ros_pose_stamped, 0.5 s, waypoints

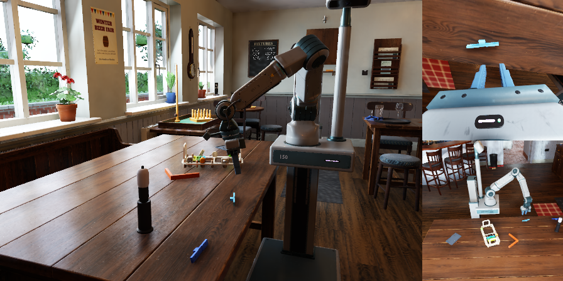R 463 -196 112, -6 20 -98, -96 -28 0, 28. Base. Camera 1562 96 444, -92 -33 -19, -34 94 0
pose: {position: {x: 0.4626, y: -0.1964, z: 0.1121}, orientation: {x: -0.794, y: 0.598, z: 0.084, w: 0.063}}
gripper: {position: 0.0282}
base: {forward: 0.0000, left: 0.0000, turn_left: 0.000}

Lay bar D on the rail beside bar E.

pose: {position: {x: 0.4604, y: -0.1989, z: 0.1128}, orientation: {x: -0.795, y: 0.598, z: 0.081, w: 0.062}}
base: {forward: 0.0305, left: 0.0000, turn_left: 0.003}
